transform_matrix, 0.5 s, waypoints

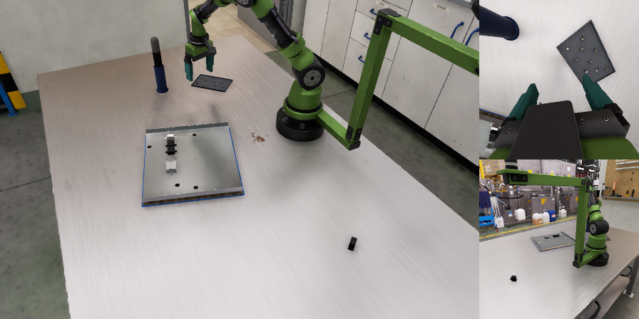R 229 -362 90, 3 -8 -100, -94 -33 0, 90. Camera 634 802 752, -33 -66 -67, -90 44 0
matrix: 0.330 -0.943 0.027 0.229 -0.940 -0.331 -0.084 -0.362 0.088 0.003 -0.996 0.090; gripper: 0.090

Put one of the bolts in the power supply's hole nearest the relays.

matrix: 0.019 -1.000 0.000 0.159 -0.992 -0.019 -0.126 -0.448 0.126 0.002 -0.992 0.056
